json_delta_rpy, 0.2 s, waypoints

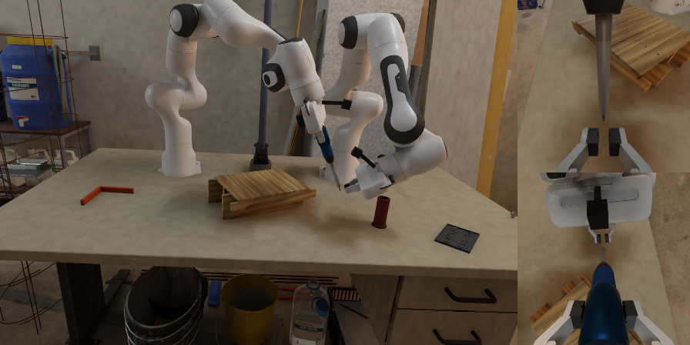R 506 164 295, 7 40 -91, 97 -25 -3, 37. L 523 260 142, -15 -84 -52, -98 18 0, 10. Camera 1473 -35 515, -94 2 -33, 0 100 5

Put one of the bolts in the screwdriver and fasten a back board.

{"right": {"position": {"x": -4.3, "y": -12.6, "z": 12.4}, "rotation": {"roll": -0.2, "pitch": 0.0, "yaw": 0.0}, "grip": 0.34}, "left": {"position": {"x": 3.3, "y": 38.7, "z": 6.7}, "rotation": {"roll": 4.0, "pitch": -0.9, "yaw": -2.1}}}
